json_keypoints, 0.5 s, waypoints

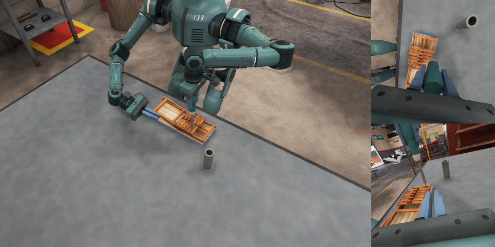R 496 95 874, -17 97 -18, 98 18 0, 7. L 432 240 992, -1 0 -100, 100 1 -1, 34. Base. Camera 1038 621 1704, -53 -37 -76, -57 82 0
{"right": {"points": [516.7, -21.2, 895.1, 482.4, 92.7, 873.6, 509.2, 97.5, 873.6]}, "left": {"points": [432.8, 239.3, 1112.3, 458.8, 239.8, 992.1, 404.8, 239.3, 992.5]}, "base": [0.0, 0.0, 0.000]}

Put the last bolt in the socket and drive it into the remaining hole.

{"right": {"points": [516.5, -21.3, 894.8, 481.6, 92.5, 873.7, 509.8, 97.5, 873.7]}, "left": {"points": [431.9, 235.8, 1095.0, 441.1, 236.0, 974.9, 421.1, 235.9, 975.1]}, "base": [0.1, 0.1, 0.000]}
